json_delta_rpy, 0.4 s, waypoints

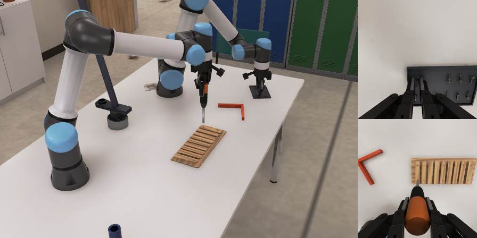R 392 135 218, 2 1 -100, -2 -100 -1, 33. L 530 573 28, 0 1 -100, -45 89 1, 8. Camera 1014 -1300 1013, -40 76 -52, 89 45 -2

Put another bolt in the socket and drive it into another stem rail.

{"right": {"position": {"x": -0.1, "y": 0.0, "z": 0.9}, "grip": 0.17}, "left": {"position": {"x": 0.4, "y": -0.7, "z": -1.0}, "grip": 0.00}}
